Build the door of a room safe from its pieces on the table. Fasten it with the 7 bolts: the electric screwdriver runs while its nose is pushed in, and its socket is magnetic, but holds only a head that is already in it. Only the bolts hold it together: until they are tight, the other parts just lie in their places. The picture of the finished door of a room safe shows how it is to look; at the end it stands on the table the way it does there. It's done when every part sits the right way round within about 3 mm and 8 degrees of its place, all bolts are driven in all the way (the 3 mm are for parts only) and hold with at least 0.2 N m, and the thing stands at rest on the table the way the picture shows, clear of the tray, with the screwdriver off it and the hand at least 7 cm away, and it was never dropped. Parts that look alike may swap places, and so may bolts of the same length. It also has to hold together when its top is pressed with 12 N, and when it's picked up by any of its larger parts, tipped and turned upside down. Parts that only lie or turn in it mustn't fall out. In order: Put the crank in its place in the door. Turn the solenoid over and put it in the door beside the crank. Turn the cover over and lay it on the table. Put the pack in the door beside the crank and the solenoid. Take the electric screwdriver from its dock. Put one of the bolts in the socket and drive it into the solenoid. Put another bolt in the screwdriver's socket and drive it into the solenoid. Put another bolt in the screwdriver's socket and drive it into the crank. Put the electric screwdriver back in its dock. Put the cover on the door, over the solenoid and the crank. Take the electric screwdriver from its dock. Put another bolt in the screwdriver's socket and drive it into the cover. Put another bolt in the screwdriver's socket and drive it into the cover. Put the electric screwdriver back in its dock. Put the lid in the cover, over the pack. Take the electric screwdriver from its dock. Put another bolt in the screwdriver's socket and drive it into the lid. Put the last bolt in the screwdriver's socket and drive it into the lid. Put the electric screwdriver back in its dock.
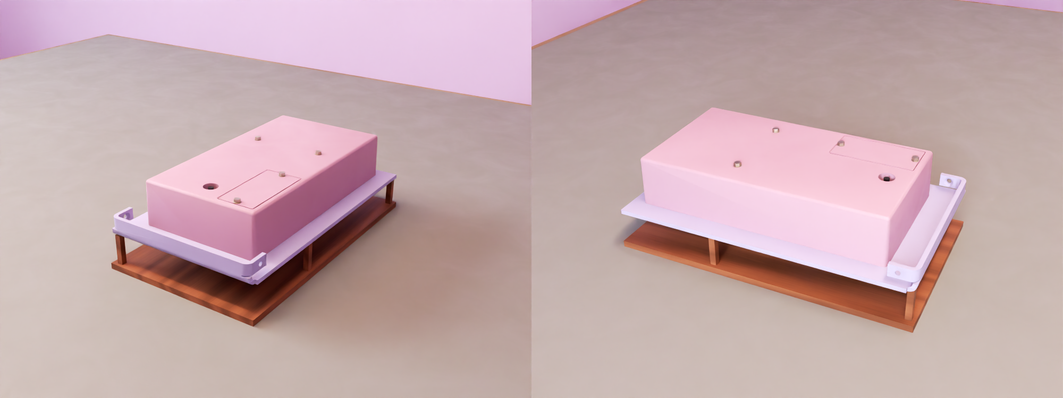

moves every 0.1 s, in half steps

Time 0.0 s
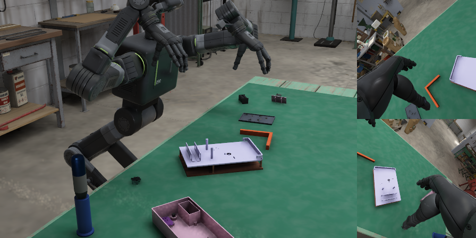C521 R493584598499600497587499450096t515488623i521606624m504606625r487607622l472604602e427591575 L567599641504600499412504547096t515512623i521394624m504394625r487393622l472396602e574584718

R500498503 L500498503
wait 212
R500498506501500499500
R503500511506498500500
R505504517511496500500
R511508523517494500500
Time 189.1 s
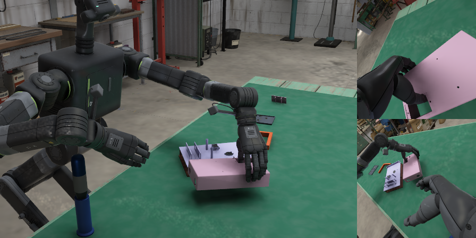C521 R464617518499556583595527483091t515494624i521600625m504600625r488600622l473597606e370610504 L551654545501600501480499598074t515496625i521408626m504408625r488408622l472412609e514614636

L496518504
Lt502455492
L500498503
Ll500500501
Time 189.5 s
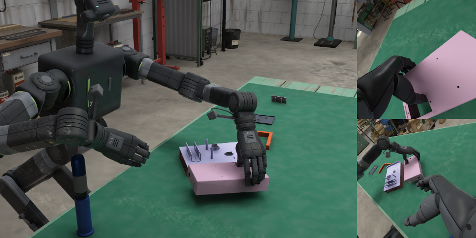C521 R464617518499556583595527483091t515494624i521600625m504600625r488600622l473597606e370610504 L551657545501600502480499598074t515496625i521408626m504408625r488408622l472412609e514615636

hold
Ll500502500
Ll500501500
Lr500507500l500499500
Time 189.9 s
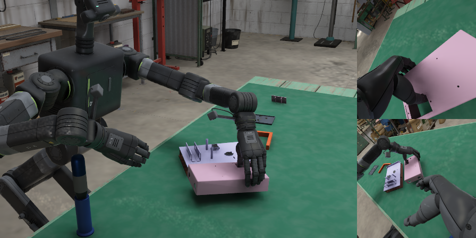C521 R464617518499556583595527483091t515494624i521600625m504600625r488600622l473597606e370610504 L551657545501600502480499598074t516496625i521408626m504408625r488408622l473413610e513616636

Ll500498499
hold
hold
Lt500455491r501507500
hold
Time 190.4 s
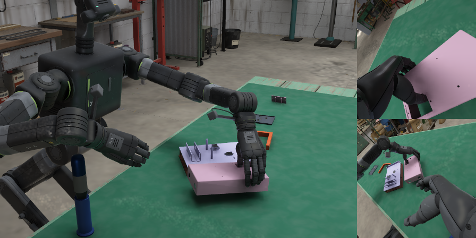C521 R464617518499556583595527483091t515494624i521600625m504600625r488600622l473597606e370610504 L551657545501600502480499598074t516496625i521408626m504408625r488408622l473413610e513615636

Ll499498499
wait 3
L497500503501502499500
L494508503503502497500
L493518501503502494500
L493524501504502493500
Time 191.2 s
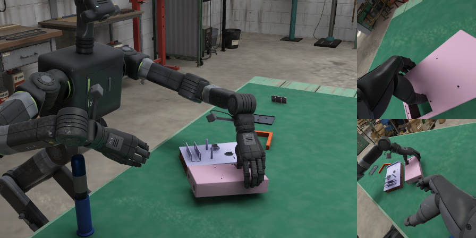C521 R464617518499556583595527483091t515494624i521600625m504600625r488600622l473597606e370610504 L550659545503600503481497598074t516496625i521408626m504408625r488408622l473413610e513616636

L494522503504502493500e496502496
L494518503
L497512503
L497508503500500500500t499455491
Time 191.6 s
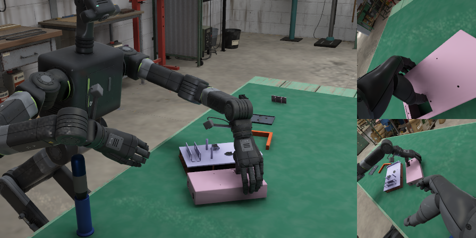C521 R464617518499556583595527483091t515494624i521600625m504600625r488600622l473597606e370610504 L550664545506600505482496598074t516496625i521408626m504408625r488408622l473413610e513617636

L498504504
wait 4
Lt501454492
Lt500474498i500515500m500508499r500504500
Lt500498500i500501500m500501500r500501500l500499500
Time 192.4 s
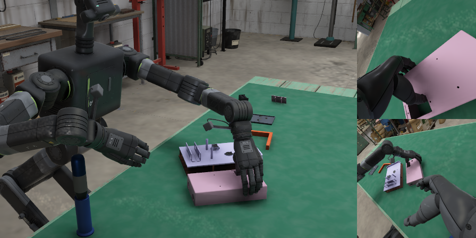C521 R464617518499556583595527483091t515494624i521600625m504600625r488600622l473597606e370610504 L550665545506600505482496598074t515497625i521408626m504408625r488408622l473412610e513618636

Lt500501500i500499500m500499500r500499500
Lt500501500i500498500m500498500r500498500l500498499
Lt500501500i500498500m500498500r500497500l500498499
Lt500501500i500497500m500497500r500497500l500497499
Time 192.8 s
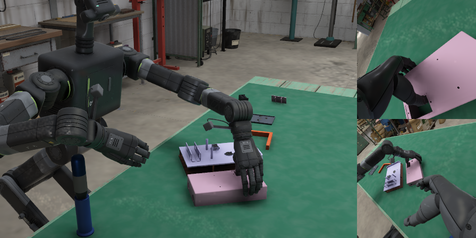C521 R464617518499556583595527483091t515494624i521600625m504600625r488600622l473597606e370610504 L550665545506600505482496598079t515500624i521406625m504406625r488406622l473413610e513618636

Lt500506500i500495500m500495500r500495500l499492497
Lt500505500i500496500m500497500r500497500l499490496
Lt500503500i500499500m500499500
Li500502500l499494498
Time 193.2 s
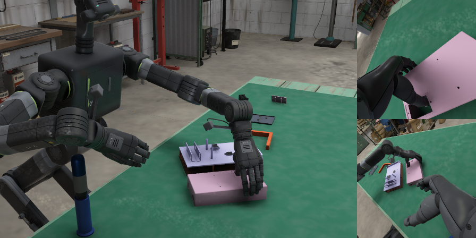C521 R464617518499556583595527483091t515494624i521600625m504600625r488600622l473597606e370610504 L550664545506600505482496598089t515505624i521401625m504402625r488402622l473406607e513618636

Lt500499500
hold
hold
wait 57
L499490501
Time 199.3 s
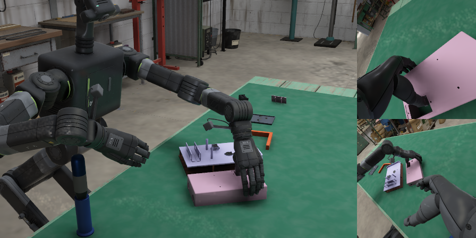C521 R464617518499556583595527483091t515494624i521600625m504600625r488600622l473597606e370610504 L550664545506600505482496598087t515504624i521403625m504402625r488402622l472402606e513618636

L499478501
L500458503
L501442507500498500500
L506430527500494500500
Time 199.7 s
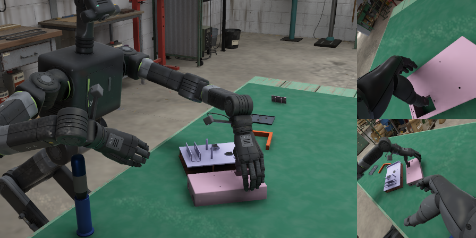C521 R464617518499556583595527483091t515494624i521600625m504600625r488600622l473597606e370610504 L550658545506600505481496598087t515504624i521403625m504402625r488402622l472402606e513615636

L513428554500488500500
L519436584499484499500
L519448604497482500500e546496603
L519466615499480501500
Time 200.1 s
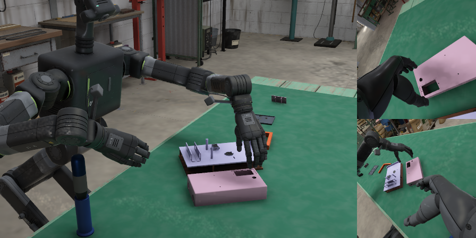C521 R464617518499556583595527483091t515494624i521600625m504600625r488600622l473597606e370610504 L553646559507600505472497596087t515504624i521403625m504402625r488402622l472402606e521613651

L519478618499478501500
L516490615500476500500
L514494616500474500500
L510498615499474501500
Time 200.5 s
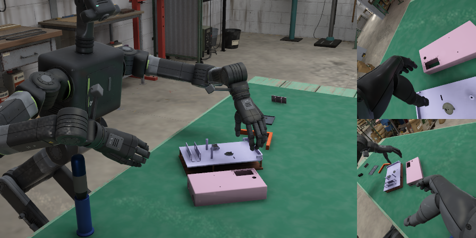C521 R464617518499556583595527483091t515494624i521600625m504600625r488600622l473597606e370610504 L556643581506600505457498590087t515504624i521403625m504402625r488402622l472402606e526615673

L512500616499472501500e501506605
L516506618499472501500
L519508618500472500500
L520512619500474500500
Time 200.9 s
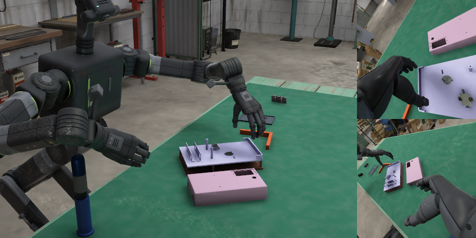C521 R464618518499556583595527483091t515494624i521600625m504600625r488600622l473597606e370610504 L558644601505600505443499582087t515504624i521403625m504402625r488402622l472402606e524617694

L517514616499474501500
L516516615499476501500
L514516613499476499500e464490595
L515518611499478499500
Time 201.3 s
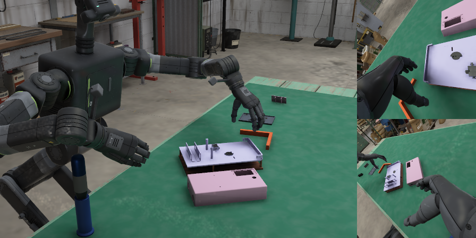C521 R464617518499556583595527483091t515494624i521600625m504600625r488600622l473597606e370610504 L562647627505600504428500569087t515504624i521403625m504402625r488402622l472402606e518617713

L517520614500478500500
L516522609499480501500
L513524604499484501500
L507522582500488500500
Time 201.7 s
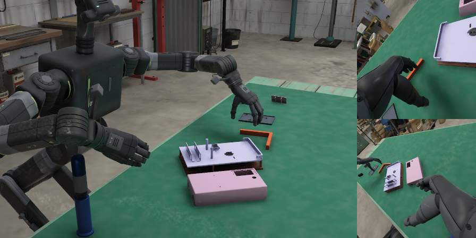C521 R465617518499556583595527483091t515494624i521600625m504600625r488600622l473597606e370610504 L565651646504600504420501560087t515504624i521403625m504402625r488402622l472402606e509614730

L503514555
L501504527500496500500
L501500513
L500498503
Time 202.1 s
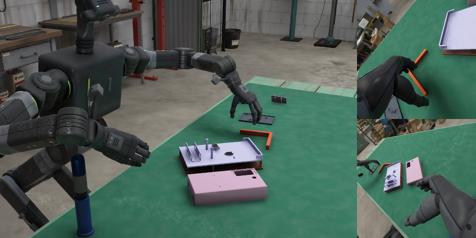C521 R465617518499556583595527483091t515494624i521600625m504600625r488600622l473597606e370610504 L566654656504600504417501556087t515504624i521403625m504402625r488402622l472402606e505612734

hold
hold
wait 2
R497488503 L500486500
R497472503 L499470501499500499500e496488498
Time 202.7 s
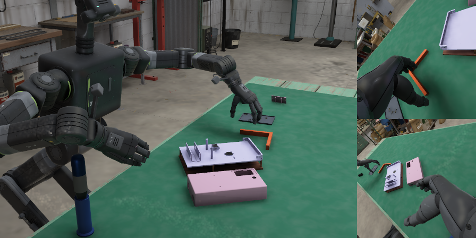C521 R464616518499556583595528483091t515494624i521600625m504600625r488600622l473597606e370610503 L566653656504600504417501556087t515504624i521403625m504402625r488402622l472402606e505612734

R496454501499500499500e507482507 L499452501e492476497
R496440501e510472510 L497440503e489462494
R496440501e514468512 L497438503e492456491
R500432500e514454512 L500432500e490452490
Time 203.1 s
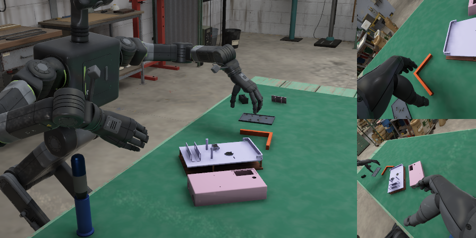C521 R464605518499556583595527483091t515494624i521600625m504600625r488600622l473597606e372605505 L565641656505600504417502556087t515504624i521403625m504402625r488402622l472402606e504605734

R500430500e515450513 L500430500e489448488
R501430501e515450516 L500432500e488448487
R500436500e517452517 L499436501e486452486
R500444500e517460520 L499446501e485460484
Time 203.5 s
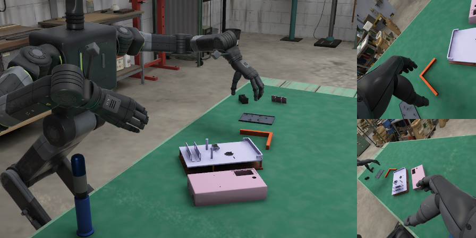C521 R464592518499557582595527483091t515494624i521600625m504600625r488600622l473597606e374595506 L566628656504600504417502556087t515504624i521403625m504402625r488402622l472402606e503596732

R500458500e517470520 L499460499e485472484
R501472501e517484520 L500474500e486484483
R501490501501500501500e514498517 Le488500484
hold
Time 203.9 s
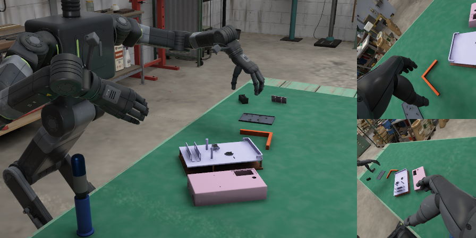C521 R465587518499556583595527483091t515494624i521600625m504600625r488600622l473597606e377592508 L566624656504600504417501556087t515504624i521403625m504402625r488402622l472402606e502592730

hold
hold
hold
L499494501500500500500
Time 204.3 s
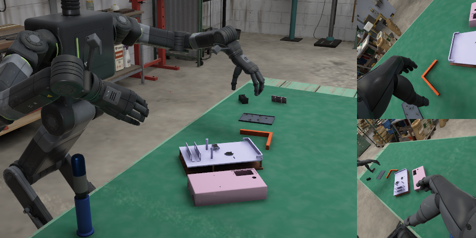C521 R465588518499556583595528483091t515494624i521600625m504600625r488600622l473597606e377592509 L566624656504600504417501556087t515504624i521403625m504402625r488402622l472402606e501593730

hold
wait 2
L499498501
L500500511
L501504524500496500500
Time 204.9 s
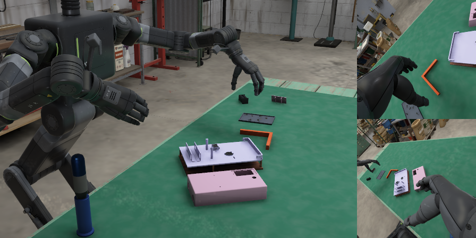C521 R465587518499556583595528483091t515494624i521600625m504600625r488600622l473597606e377592509 L566624657504600504417501556087t515504624i521403625m504402625r488402622l472402606e501593730

L505512551500492500500
L508520572500488500500
L512526594499486499500
L512528602499482499500
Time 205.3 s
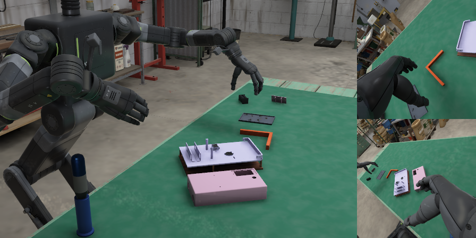C521 R465587518499556583595528483091t515494624i521600625m504600625r488600622l473597606e377592509 L568629671504600504413502549087t515504624i521403625m504402625r488402622l472402606e496589738

L513530609499478499500
L515530608499476499500
R497498500 L515530611497474500500
L515530611499474501500
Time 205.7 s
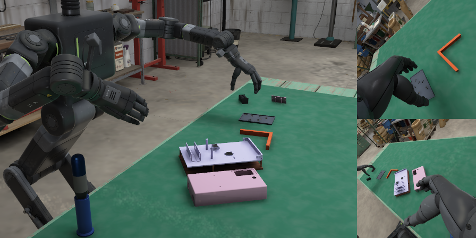C521 R464587518499556583595528483091t515494624i521600625m504600625r488600622l473597606e377592509 L570635693504600503406502533087t515504624i521403625m504402625r488402622l472402606e487580748

L515530611500474500500
L516530609499472499500
L519530609499472499500
L522528609499472499500
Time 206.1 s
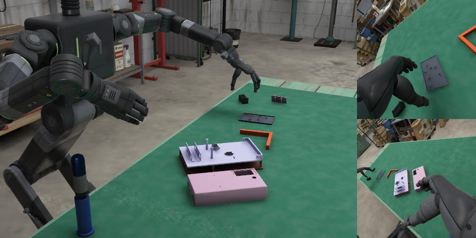C521 R464587518499556583595528483091t515494624i521600625m504600625r488600622l473597606e377592509 L573640712504600503402503518087t515504624i521403625m504402625r488402622l472402606e483571752

L522528609499474499500
L520526611499474499500
L516528609500474500500
L513530606500474500500
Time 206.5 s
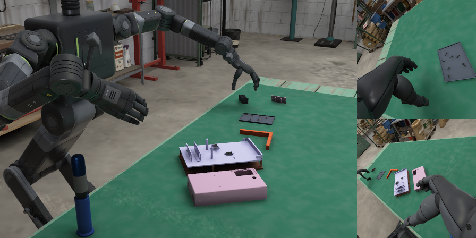C521 R464587518499556583595528483091t515494624i521600625m504600625r488600622l473597606e377592509 L577647736503600502400503498087t515504624i521403625m504402625r488402622l472402606e482570753

L512532608500476500500
L512532608499478499500
L510528603500482500500
L512524591500486500500
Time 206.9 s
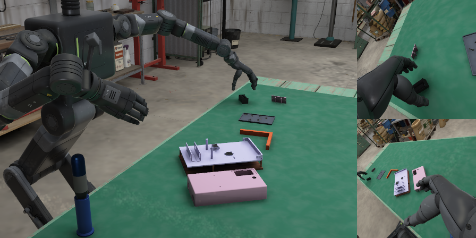C521 R464587518499556583595528483091t515494624i521600625m504600625r488600622l473597606e377592509 L579653757503600502401503484087t515504624i521403625m504402625r488402622l472402606e483574752

L510516565501490499500
L506512541501492499500
L504504518
hold
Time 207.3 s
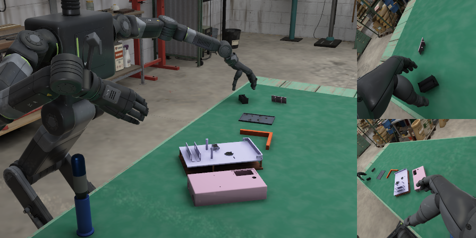C521 R464587518499556583595528483091t515494624i521600625m504600625r488600622l473597606e377592509 L581656765503600502402504479087t515504624i521403625m504402625r488402622l472402606e485580750

hold
hold
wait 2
Li499499500m500502500
Lt500502500i498497500m500517497r500509500l500502501
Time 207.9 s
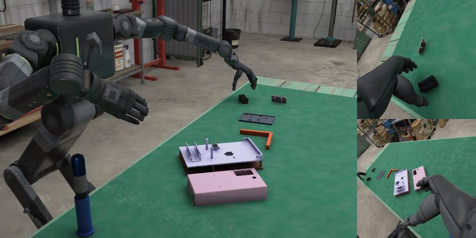C521 R464587518499556583595528483091t515494624i521600625m504600625r488600622l473597606e377592509 L581656765503600502402504479087t515504624i521403625m504402625r488402622l472402606e485580750

Lt500505499i496494499m501543480r500532492l502520504
Lt500507499i495493499m502548461r502555466l506550493
Lt500506499m502535458r502547450l507557466
Lr502523457l505537454
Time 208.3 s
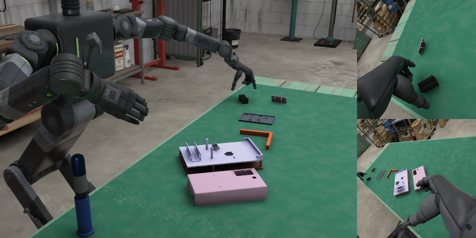C521 R464587518499556583595528483091t515494624i521600625m504600625r488600622l473597606e377592509 L581656765503600502402504479072t515511623i516395624m505453590r489456591l477451599e485580750

Lr501504476l501511463
Lm500501494l500498485
Lm500500495r500500497l501500496
Lr500500498l501500498
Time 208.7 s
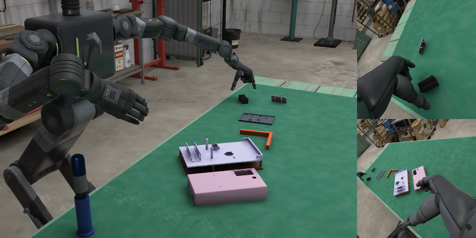C521 R464587518499556583595528483091t515494624i521600625m504600625r488600622l473597606e377592509 L581656765503600502402504479071t515512623i516396624m506457576r490460567l479461563e485580750

hold
hold
Ll500500499
hold
hold
Ll500499499
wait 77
Lt500497501i499503501
L499500499t500496501i499504501
L499502499t500493501i499507501
